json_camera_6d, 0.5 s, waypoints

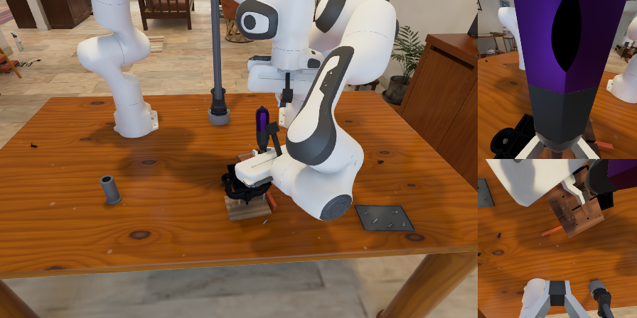R 123 -158 782, -2 78 63, -100 -7 6, 0. L 60 -20 760, -45 -41 79, 88 -35 32, 11. Camera 669, 1 -78 -63
{"right": {"position": [0.123, -0.158, 0.782], "rotation": [-0.095, 0.627, -0.773, -0.995, -0.074, 0.063], "gripper": 0.000}, "left": {"position": [0.060, -0.020, 0.760], "rotation": [-0.142, -0.844, -0.517, 0.881, -0.347, 0.323], "gripper": 0.011}}

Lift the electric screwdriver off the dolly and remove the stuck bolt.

{"right": {"position": [0.122, -0.080, 0.845], "rotation": [-0.096, 0.627, -0.773, -0.995, -0.073, 0.065], "gripper": 0.000}, "left": {"position": [0.061, -0.020, 0.760], "rotation": [-0.147, -0.836, -0.528, 0.881, -0.354, 0.315], "gripper": 0.008}}
